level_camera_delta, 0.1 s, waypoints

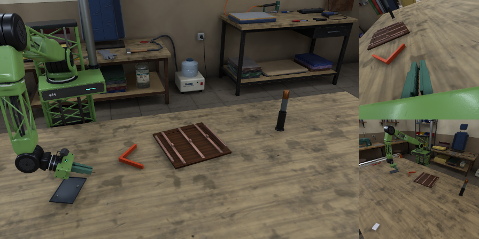R -358 794 955, 91 39 14, 15 0 -99, 6. Base. Camera 874, 0 50 87, 100 1 0

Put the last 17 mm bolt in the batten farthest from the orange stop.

R500500500500501500494 B500500592
